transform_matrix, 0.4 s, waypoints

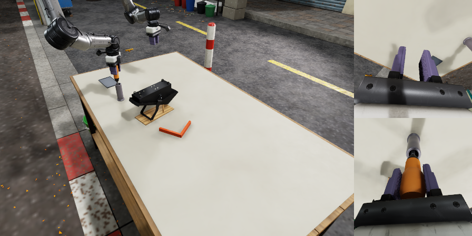R 263 -88 202, -1 -1 -100, -28 96 -1, 37. L 331 241 288, 0 1 -100, 0 -100 -1, 28. Base. Camera 1166 -1004 788, -37 70 -61, 88 47 0
right matrix: -0.961 -0.276 -0.008 0.263 -0.276 0.961 -0.009 -0.088 0.010 -0.006 -1.000 0.202; gripper: 0.037
left matrix: 1.000 -0.005 0.003 0.331 -0.005 -1.000 0.007 0.241 0.003 -0.007 -1.000 0.288; gripper: 0.028
base: 0.000 0.000 0.000

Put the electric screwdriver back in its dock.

right matrix: -0.961 -0.276 -0.007 0.263 -0.276 0.961 -0.007 -0.087 0.009 -0.005 -1.000 0.179; gripper: 0.000
left matrix: 1.000 -0.004 0.003 0.331 -0.005 -1.000 0.006 0.241 0.003 -0.006 -1.000 0.288
